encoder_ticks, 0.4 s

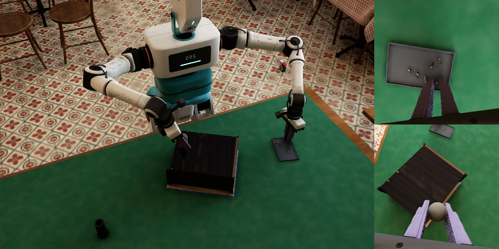R joints 119 43 -113 84 -49 76 124, 513 -169 1050, 0 41 -91, 100 1 0, 33. L joints 80 65 -100 92 -95 71 -59, 454 397 783, 0 0 -100, -100 -5 0, 14. Torso joints 347. Base. Camera 1446 -502 2160, -66 24 -71, 36 93 -2
3402,2537,760,3007,1490,2909,3456,33,2956,2787,909,3095,965,2855,1377,14,347,0,0,2048

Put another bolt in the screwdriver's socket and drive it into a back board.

3397,2539,758,3012,1486,2900,3456,1,2957,2781,890,3087,967,2835,1375,14,350,0,0,2048
